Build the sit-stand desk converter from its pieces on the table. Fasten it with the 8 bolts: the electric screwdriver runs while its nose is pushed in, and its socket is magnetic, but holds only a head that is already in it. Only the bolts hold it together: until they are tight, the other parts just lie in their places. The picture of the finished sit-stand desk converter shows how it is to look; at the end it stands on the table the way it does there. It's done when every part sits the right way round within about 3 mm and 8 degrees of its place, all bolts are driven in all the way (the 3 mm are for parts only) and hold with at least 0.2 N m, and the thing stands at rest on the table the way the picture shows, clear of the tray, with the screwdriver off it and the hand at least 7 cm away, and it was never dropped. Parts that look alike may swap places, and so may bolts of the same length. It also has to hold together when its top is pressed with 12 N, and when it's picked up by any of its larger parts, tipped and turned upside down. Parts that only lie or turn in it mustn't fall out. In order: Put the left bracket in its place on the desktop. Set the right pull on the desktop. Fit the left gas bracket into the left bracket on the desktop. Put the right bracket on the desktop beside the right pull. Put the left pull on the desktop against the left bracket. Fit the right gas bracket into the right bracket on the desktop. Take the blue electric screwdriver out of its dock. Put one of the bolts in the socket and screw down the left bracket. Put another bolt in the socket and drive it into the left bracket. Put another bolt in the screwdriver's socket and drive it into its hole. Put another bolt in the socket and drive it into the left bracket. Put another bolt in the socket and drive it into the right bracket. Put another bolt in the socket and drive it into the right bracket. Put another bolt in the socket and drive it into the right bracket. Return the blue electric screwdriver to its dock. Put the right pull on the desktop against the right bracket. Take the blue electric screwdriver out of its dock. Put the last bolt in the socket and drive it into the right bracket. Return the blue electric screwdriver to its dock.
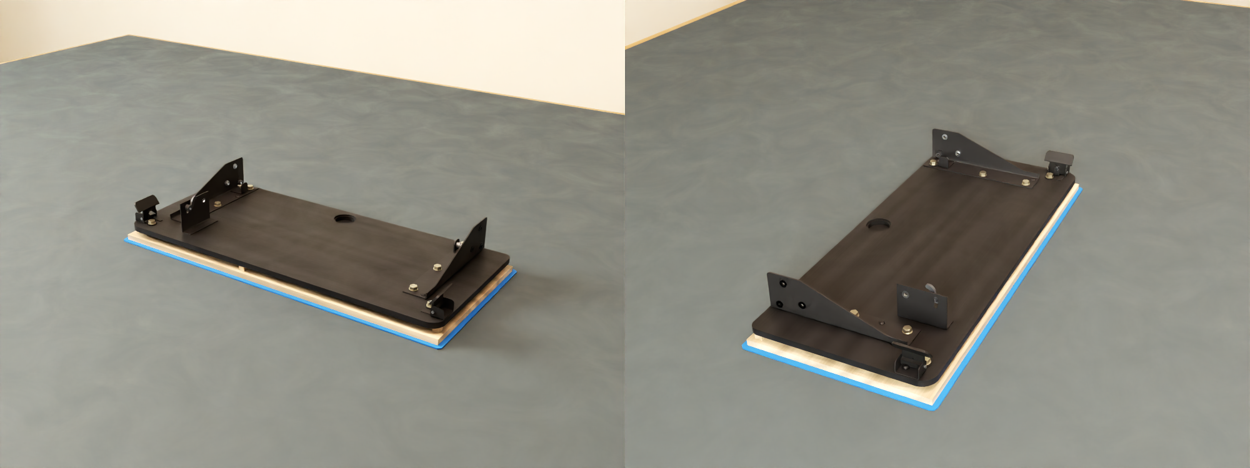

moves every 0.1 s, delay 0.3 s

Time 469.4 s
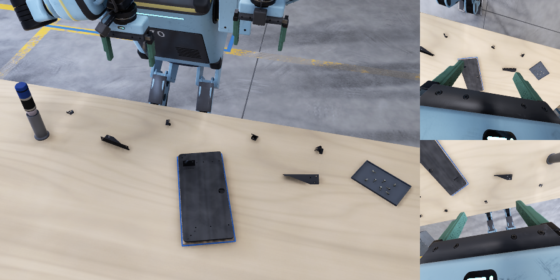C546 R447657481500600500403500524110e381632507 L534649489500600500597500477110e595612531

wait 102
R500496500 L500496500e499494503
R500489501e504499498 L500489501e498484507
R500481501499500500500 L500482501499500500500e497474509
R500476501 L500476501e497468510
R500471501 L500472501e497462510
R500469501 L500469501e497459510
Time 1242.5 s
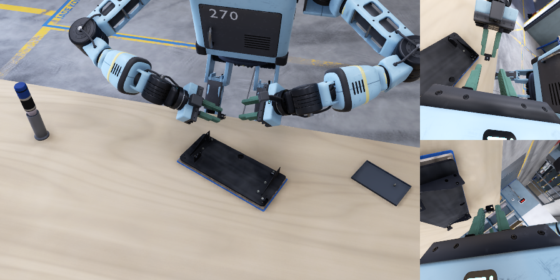C546 R509707482584553508520456588024e406668529 L525695475430557544521458588038e635651476

R483506487501502518500
R479512484501503523500
R475516482501504526500
R472517480501505528500
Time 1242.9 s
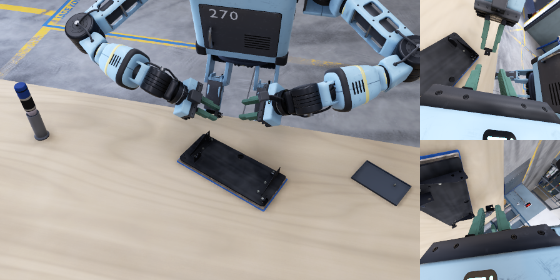C546 R505705479575566507528459587024e405659524 L525695474430557544521458588038e635651476

R472517479501505528500
R473517480500504527500
R475515482499504525500
R478511485499504521500
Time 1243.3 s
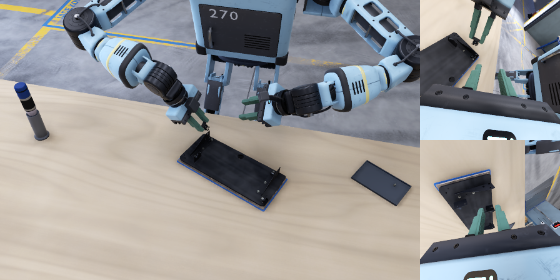C546 R494712471544590505548472583024e410651514 L525695475430557544521458588038e635651476

R483508489499503516500
R488505493499502511500e509492490
R493503496500501507500
hold
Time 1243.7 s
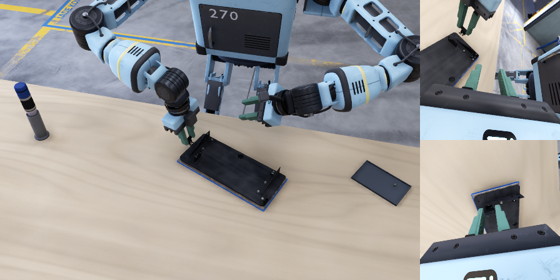C546 R483718463511599502559491580024e417647507 L525695474430557544521458588038e635651476

hold
hold
hold
hold
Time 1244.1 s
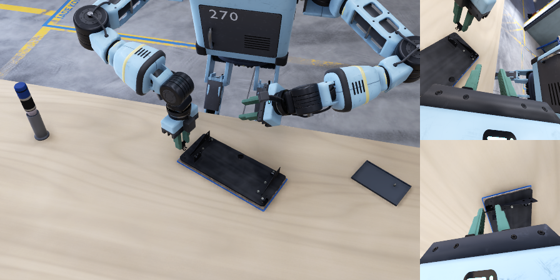C546 R480719462502600502561497579024e419645505 L525695475430557544521458588038e635651476

R500500500
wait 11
R501503499
R501507499
R501510499
R502511498
R501512498
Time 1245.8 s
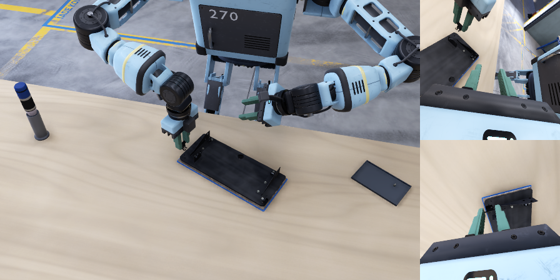C546 R480720462502600502561497579024e419645505 L525695475430557544521458588038e635651476

R500511499
R500507499
R500504500
R500502500
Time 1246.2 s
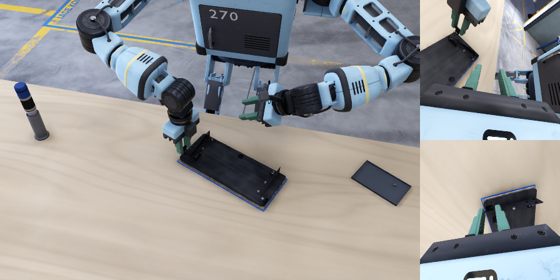C546 R481724461502600502561497579024e420648505 L525695475430557544521458588038e635651476

hold
hold
hold
hold
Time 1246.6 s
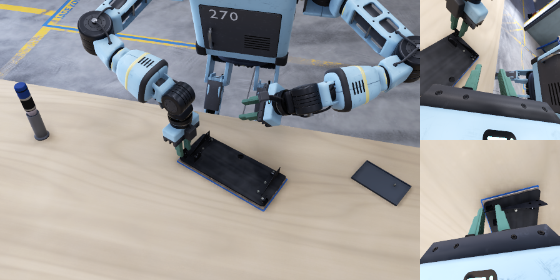C546 R481727461502600502561497579024e421649505 L525695475430557544521458588038e635651476

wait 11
R500501500
R500502501
R499503502
R499503501500501500500
R499502501
R499502501
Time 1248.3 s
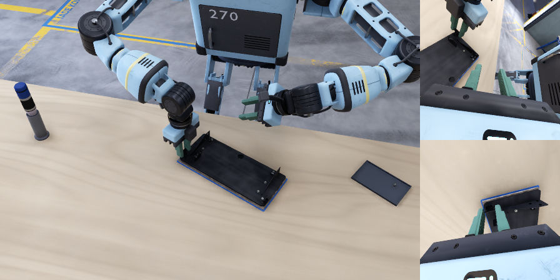C546 R481727461502600502561497579024e421650505 L525695474430557544521458588038e635651476

hold
R500501500
R500501500
hold
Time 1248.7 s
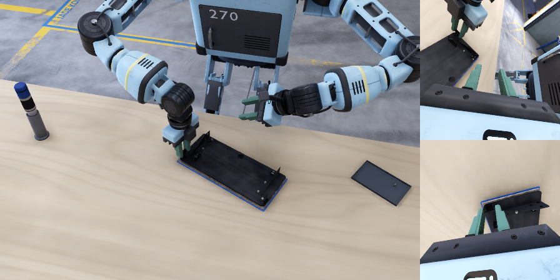C546 R481728462503600502561497579024e420650505 L525695475430557544521458588038e635651476

R499501500
hold
R500500500
hold
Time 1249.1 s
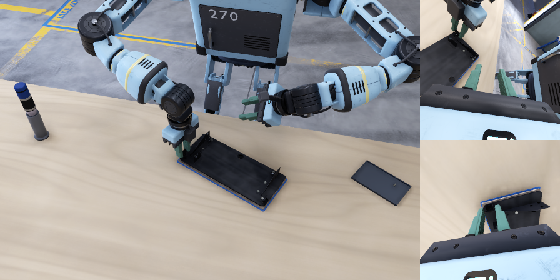C546 R481729462502600502561497579024e420650505 L525695475430557544521458588038e635651476

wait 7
R500501500
hold
R500501501
hold
R500501501
R499501501
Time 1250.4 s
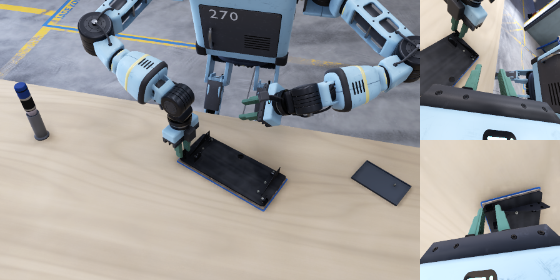C546 R480729462502600502561497579024e420650505 L525695475430557544521458588038e635651476

R499501500
R499501499
hold
R500501499
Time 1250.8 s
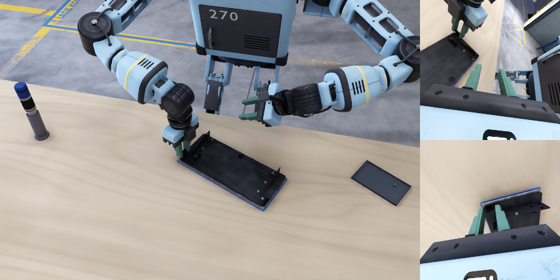C546 R480729462502600502561497579024e420650505 L525695474430557544521458588038e635651476

R500501498
R501501499
R502501500499500500500
R502501501
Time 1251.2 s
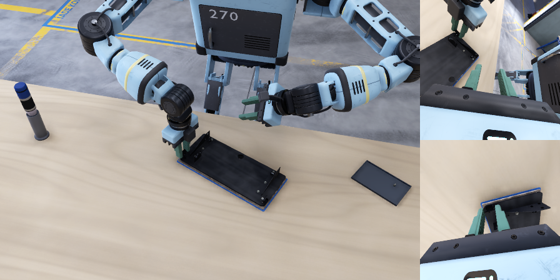C546 R480729462503600502561497579024e420651505 L525695475430557544521458588038e635651476

hold
R500501501
R499501501
R499501500
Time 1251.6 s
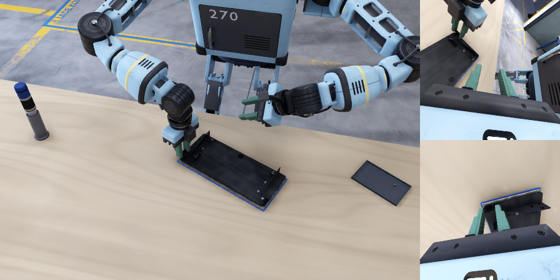C546 R480729462502600502561497579024e420651505 L525695475430557544521458588038e635651476

R500501499
hold
hold
hold
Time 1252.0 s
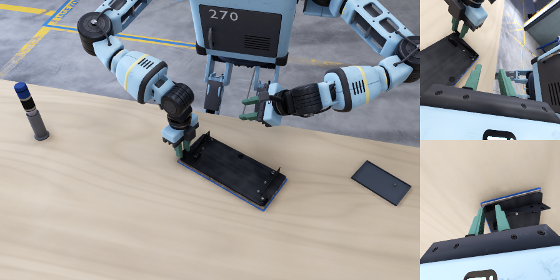C546 R480729462503600501561497579024e420651506 L525695474430557544521458588038e635651476

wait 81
R500501500500500500514
R500501500500500500509
hold
hold
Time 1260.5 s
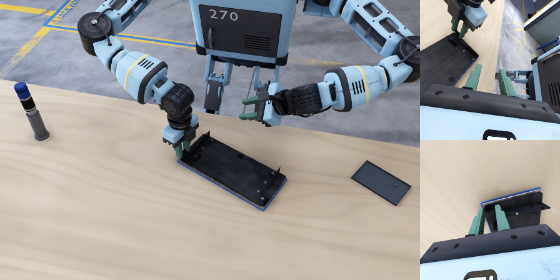C546 R480729462503600502561497579031e420651505 L525695475430557544521458588038e635651476

L501500500500500500496
R501498499 L504501499500500499500
R501496499 L509502498501499497496
R500493500 L517505495502498494500
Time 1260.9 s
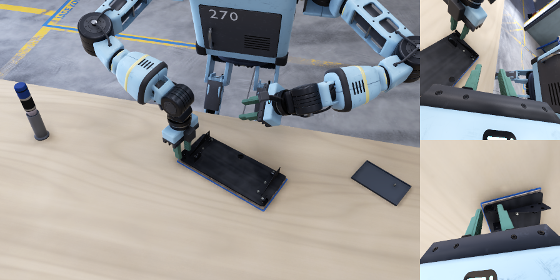C546 R480729462503600502561497579033e420651505 L525695474430557544521458588038e635651476

R499490501 L524508492502498492496
R498485500 L532510489502497489500
R498480500500499500529 L540512487503496486496
R493477502500497500500 L545514486503495485500
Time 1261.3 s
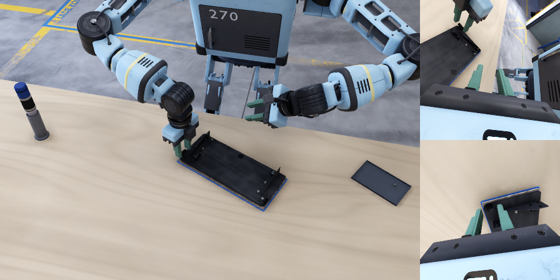C546 R480726462503600502561497579033e420649505 L532697472434561543515455588028e638649478

R486477503500495500500 L547515486502494484496
R475479505500493500500 L547514486502494484500e513488509
R467480507500491500500 L547514485502494484496
R460483508500489500500 L546514485502494484500
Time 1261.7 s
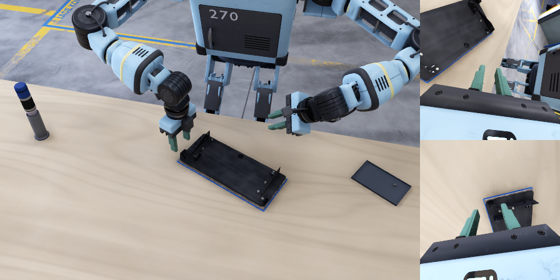C546 R478718462503600502559497581056e417646506 L549702467444571542500450586019e643646481

R457485508500488500500 L546513485501494484497
R455486510500487500500e474487528 L546512485500493485500
R454486511500487500500 L547511485500493485500
R453485511500487501500 L546511485500493485500e505493506
